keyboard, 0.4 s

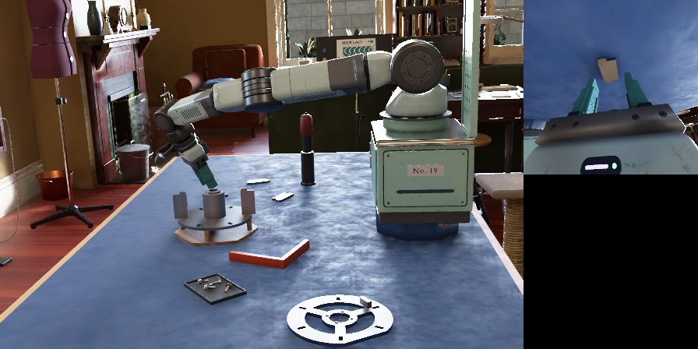R -179 479 1839, 38 91 18, -42 0 91, 48. Camera 528, -1 25 97, 100 5 0

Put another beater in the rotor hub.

> f19 s1
